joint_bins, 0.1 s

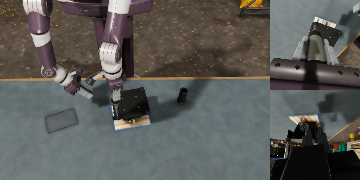R joints 8 53 52 63 74 43 2, 437 -95 117, 7 65 -76, -98 -11 -19, 18. L joints -16 63 -11 80 0 47 124, 560 44 286, 2 0 -100, -95 -31 -2, 35. Torso joints 859. Base. Camera 1145 117 1101, -59 1 -81, 2 100 -1

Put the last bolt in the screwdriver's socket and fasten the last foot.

128 128 128 128 128 128 128 48 128 128 128 128 128 127 128 70 128 128 128 128
